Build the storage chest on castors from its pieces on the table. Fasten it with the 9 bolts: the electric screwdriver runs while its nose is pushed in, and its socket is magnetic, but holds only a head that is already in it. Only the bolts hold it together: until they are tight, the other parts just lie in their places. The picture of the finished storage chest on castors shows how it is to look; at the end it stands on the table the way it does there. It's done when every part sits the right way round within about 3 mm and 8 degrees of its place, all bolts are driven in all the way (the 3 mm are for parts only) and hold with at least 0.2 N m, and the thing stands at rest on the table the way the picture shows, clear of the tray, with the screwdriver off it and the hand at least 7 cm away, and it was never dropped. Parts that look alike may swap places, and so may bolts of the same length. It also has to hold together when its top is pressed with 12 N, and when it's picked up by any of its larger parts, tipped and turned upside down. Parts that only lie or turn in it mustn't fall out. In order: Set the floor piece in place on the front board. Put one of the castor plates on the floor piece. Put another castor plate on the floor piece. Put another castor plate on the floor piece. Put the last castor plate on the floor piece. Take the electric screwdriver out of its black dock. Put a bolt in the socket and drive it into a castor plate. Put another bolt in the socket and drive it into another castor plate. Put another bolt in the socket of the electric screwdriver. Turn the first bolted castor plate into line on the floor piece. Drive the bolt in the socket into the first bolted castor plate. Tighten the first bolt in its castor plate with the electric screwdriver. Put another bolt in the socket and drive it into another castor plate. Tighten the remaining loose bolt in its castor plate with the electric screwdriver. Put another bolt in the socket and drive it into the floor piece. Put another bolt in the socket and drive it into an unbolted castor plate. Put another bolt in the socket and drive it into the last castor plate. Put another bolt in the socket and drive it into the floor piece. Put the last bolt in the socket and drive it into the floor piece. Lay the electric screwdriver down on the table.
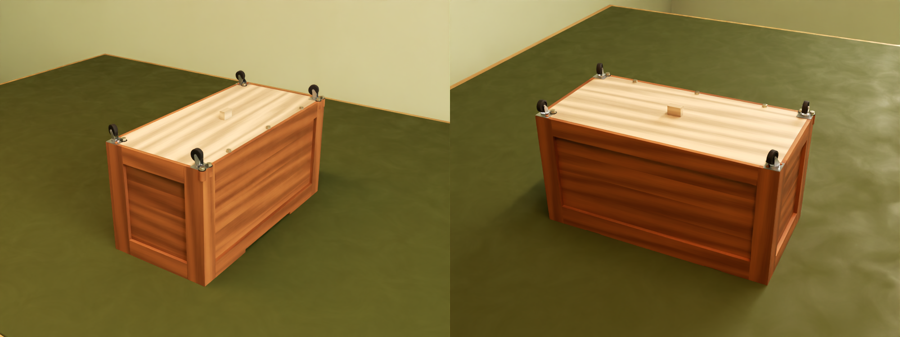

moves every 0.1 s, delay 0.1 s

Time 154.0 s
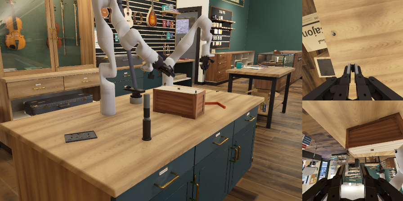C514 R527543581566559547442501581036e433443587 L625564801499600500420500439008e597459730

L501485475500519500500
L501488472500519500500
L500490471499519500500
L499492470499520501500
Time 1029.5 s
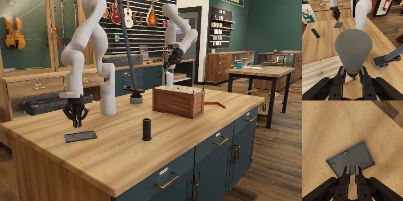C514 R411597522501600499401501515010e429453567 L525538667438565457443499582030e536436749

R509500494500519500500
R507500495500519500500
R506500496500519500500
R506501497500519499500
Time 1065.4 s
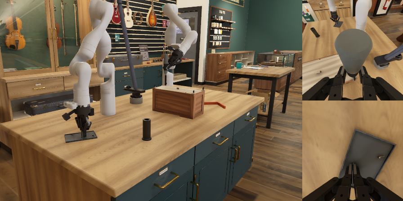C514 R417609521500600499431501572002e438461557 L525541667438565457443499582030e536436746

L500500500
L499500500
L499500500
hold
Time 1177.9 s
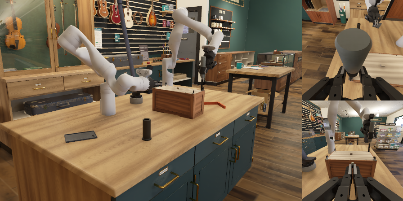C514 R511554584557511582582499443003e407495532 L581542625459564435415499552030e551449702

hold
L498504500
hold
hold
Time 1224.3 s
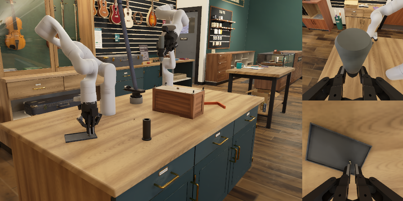C514 R424605525501600500571500570010e369481562 L514513586459564435415499553030e521445711

hold
R499499499
hold
hold
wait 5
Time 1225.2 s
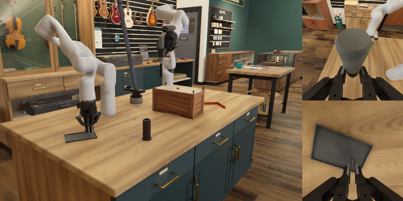C514 R423604524501600500571500570010e369481562 L514513586459564435415499553030e521445711

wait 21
R500500500500499500500
R501502500500497500500
R501504500500494500500
R501507501500490500500
R501508502500489500500e494512494
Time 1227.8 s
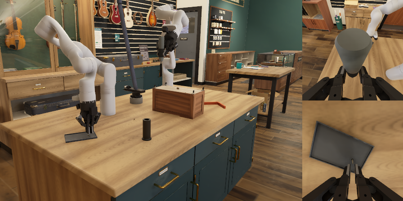C514 R423605524501600500565500576010e368483561 L514513586459564435415499553030e521445711

R501509501500490500500e490519493
R500508499500493501500e490519494
R499508499
R499507500
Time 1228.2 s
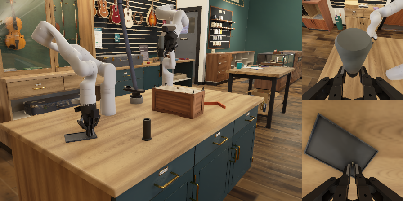C514 R423609525500600500557500582010e365489559 L514513586459564435415499553030e521445711

hold
R500503501500500500497
hold
hold
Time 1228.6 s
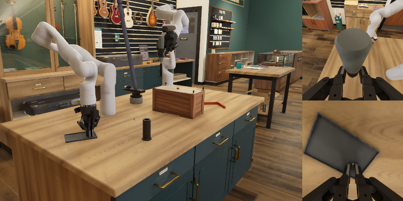C514 R423609525500600500556500583003e365490559 L514513586459564435415499553030e521445711

hold
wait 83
R499499500
R499492500e496501503
R503482502501502499500e493501506
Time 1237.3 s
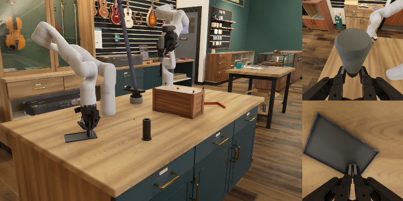C514 R423609525500600500556500583003e364490559 L514513586459564435415499553030e521445711

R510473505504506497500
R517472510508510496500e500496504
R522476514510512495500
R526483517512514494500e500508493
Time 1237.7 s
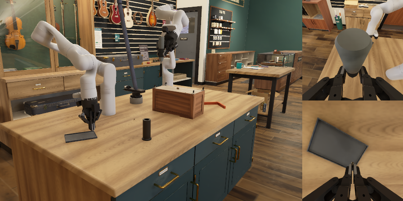C514 R428598528505600506564492576003e363488561 L514513586459564435415499553030e521445711

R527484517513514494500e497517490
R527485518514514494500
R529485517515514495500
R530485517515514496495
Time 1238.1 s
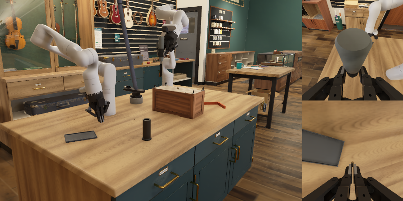C514 R439592535516596522577474559005e364492557 L514513586459564435415499553030e521445711

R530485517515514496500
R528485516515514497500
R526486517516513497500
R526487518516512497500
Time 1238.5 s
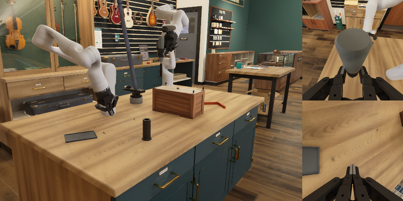C514 R451585542526589537585461535000e368494553 L514513586459564435415499553030e521445711

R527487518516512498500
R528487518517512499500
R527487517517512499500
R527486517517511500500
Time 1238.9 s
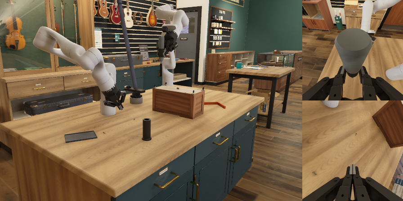C514 R462580550536578552588454510000e371497548 L514513586459564435415499553030e521445711

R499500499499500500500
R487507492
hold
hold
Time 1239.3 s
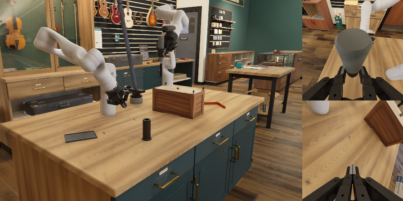C514 R463579550537577553588453506000e371497549 L514513586459564435415499553030e521445711

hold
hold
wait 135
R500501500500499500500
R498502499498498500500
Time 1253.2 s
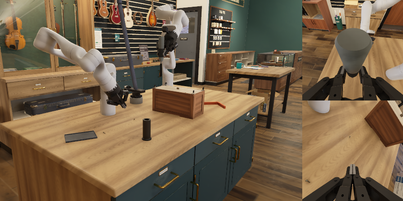C514 R463579550537577552588453507000e371496549 L514513586459564435415499553030e521445711

R495504498495497500500
R490506496491494501500
R487509493488492501514
R486510492487490502506
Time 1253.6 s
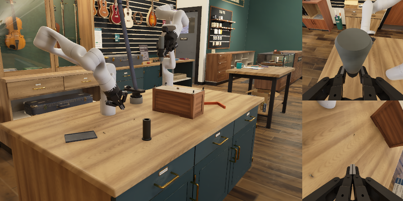C514 R460582549532583546587455519000e370494551 L514513586459564435415499553030e521445711

R484512492486490502507
R484512493485489502500
R483512492486489503500
R485510492486488504503
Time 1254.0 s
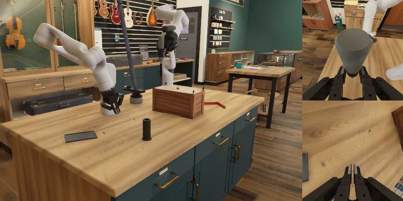C514 R453587545523592533584464541004e369490554 L514513586459564435415499553030e521445711

R484510492486488504504
R485510492487488504500
R484511493487488505503
R484512493487488506500
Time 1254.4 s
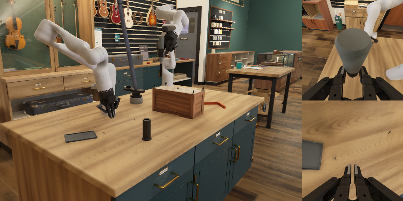C514 R446592542513598518576479561008e370486557 L514513586459564435415499553030e521445711

R484512492488488506500
R484513492489488506500
R486515493489489505500
R490519495492492504500
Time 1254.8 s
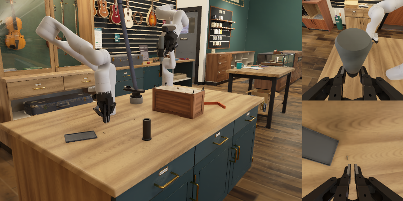C514 R440598538503600503566496575008e372482558 L514513586459564435415499553030e521445711

R495520497496496503500
R499517499
R501511500499499500500
hold
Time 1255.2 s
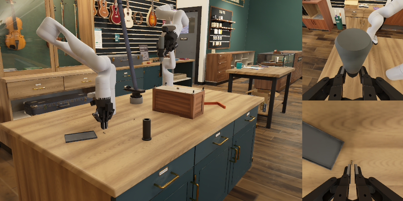C514 R439604538501600500562500578008e373485555 L514513586459564435415499553030e521445711

hold
hold
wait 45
R500502499
R501506498500499500500
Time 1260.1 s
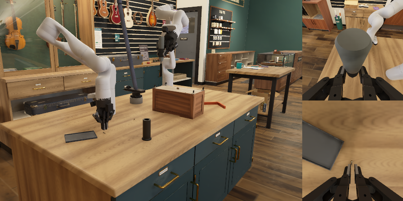C514 R439605538501600499562500578008e373485555 L514513586459564435415499553030e521445711

R502510497500498500500
R502512497500497500500
R501510497
R500508498
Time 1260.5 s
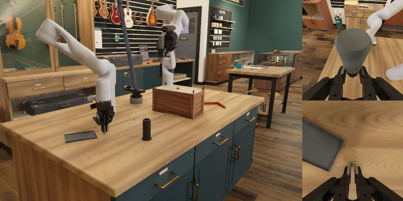C514 R439609536501600499560500580008e374488552 L514513586459564435415499553030e521445711

R500505499
R500503500500500500503
R500503500500500500497
hold
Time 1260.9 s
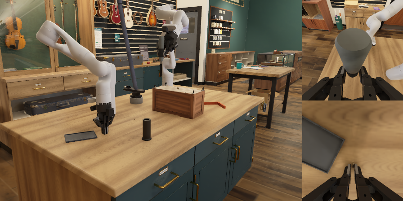C514 R439610536500600500560500580009e374489551 L514513586459564435415499553030e521445711

R500503501500500500497
hold
hold
hold
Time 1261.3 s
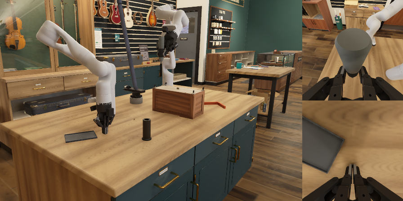C514 R440610536500600500560500580002e374489551 L514513586459564435415499553030e521445711

hold
hold
hold
hold
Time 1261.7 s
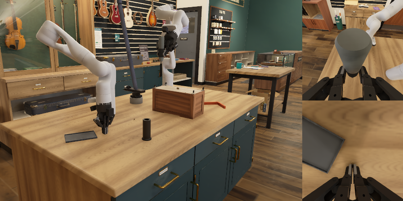C514 R440610536500600500560500580003e374489551 L514513586459564435415499553030e521445711

hold
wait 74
R500501500e498504499
R500496500
R501488500500501500500
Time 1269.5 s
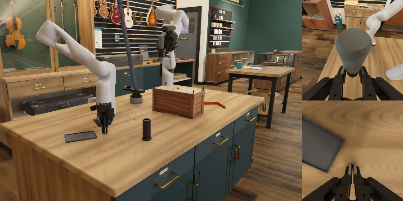C514 R440610536500600500560500580003e374489551 L514513586459564435415499553030e521445711

R506478502503504498500
R512473506506507496500
R518475510509511495500
R521479513512513494500
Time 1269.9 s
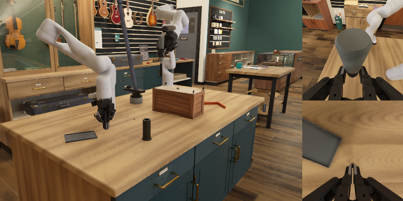C514 R443601538504600505565494576003e373485555 L514513586459564435415499553030e521445711

R522483514513514494500
R521485514514514494500
R522486515514514494500
R522485515515514495500
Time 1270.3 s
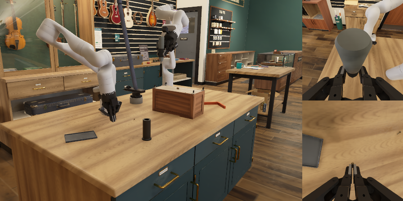C514 R452594543515597521578476558003e373487554 L514513586459564435415499553030e521445711

R524484514515513496500
R524483514515513497500
R523484514515513497500
R521486514516512497500
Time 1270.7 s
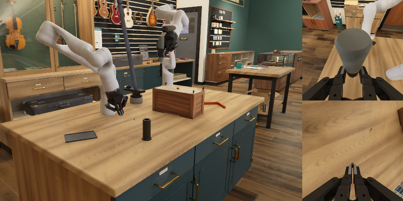C514 R461587550525590536585462536003e374490551 L514513586459564435415499553030e521445711

R520486514516512498500
R521486513516512499500
R521486513517511499500
R520486512517510499500
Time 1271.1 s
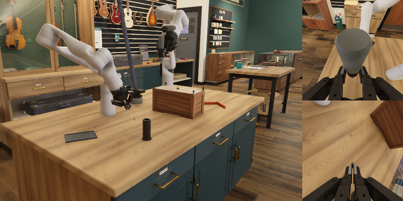C514 R470581555535580550589455511003e376494547 L514513586459564435415499553030e521445711

R521485513517510499500
R521485514517510500500
R521486515518509501500
R522485513518509501500
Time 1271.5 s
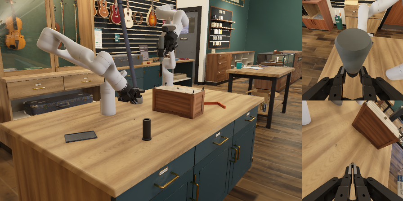C514 R479575561543566562588455486003e378499542 L514513586459564435415499553030e521445711

R522485512518508501500
R520485511518508502500
R520485513518507502500
R521485512519507502500
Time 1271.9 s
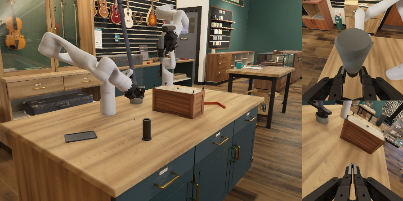C514 R488568566549550572587464465003e381504538 L514513586459564435415499553030e521445711

R521485513519506502500
R520485512519505503500
R520485513519504503500
R522485513519504503500
